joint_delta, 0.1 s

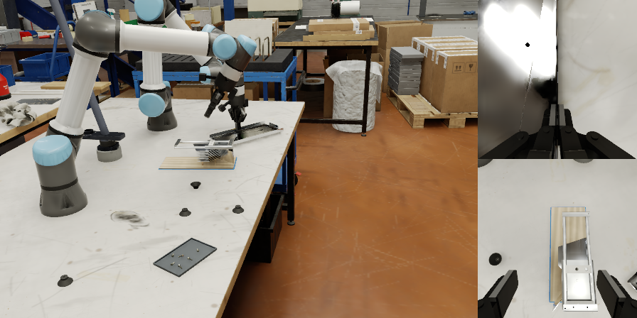R joints 26 25 74 69 81 15, 464 -32 228, -52 -8 -85, -15 99 0, 85. L joints -13 5 137 142 90 35, 461 376 37, 0 0 -100, -74 67 0, 1. Camera 982 -1584 703, -24 89 -38, 97 24 -4

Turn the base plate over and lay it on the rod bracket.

L506502494492506506499
